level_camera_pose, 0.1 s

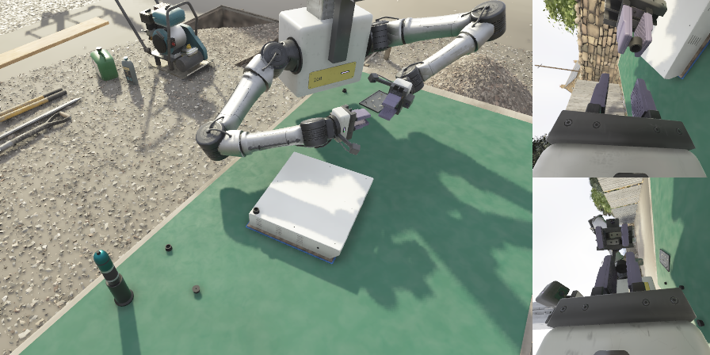R 294 662 931, 91 0 42, 0 100 0, 18. L 371 648 951, -59 12 -80, 1 99 14, 36. Base. Camera 878, 0 70 71, 100 1 0
R574666483591500542500600500018 L593662488441512420501599514036 B500500500

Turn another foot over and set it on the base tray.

R574666483591500542500600500000 L590663488429508430501600510036
